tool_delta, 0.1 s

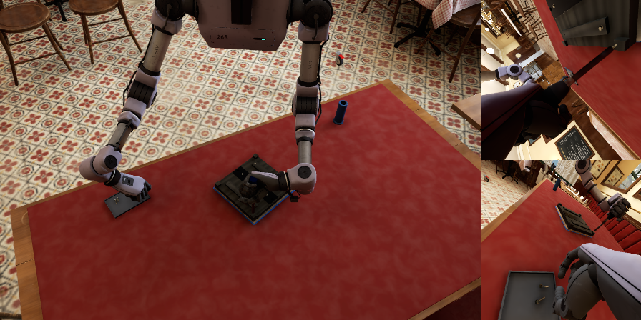R -380 1167 793, -1 100 1, 100 1 7, 5, tips 16 32 109, 22 61 110, 5 43 74, -11 40 66, -27 38 60. L 1 1016 665, -71 11 -70, 68 -16 -71, 0, tips 35 -64 103, 21 -39 67, 5 -38 67, -11 -33 63, -26 -31 59. Base. Camera 1205, 0 77 64, 100 0 0

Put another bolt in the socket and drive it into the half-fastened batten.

R500500500500500500501t500500500i500500500r500500500l500500500 L498500500500500500500t500499499i499494492m502492489r501492492l499490489 B500500500
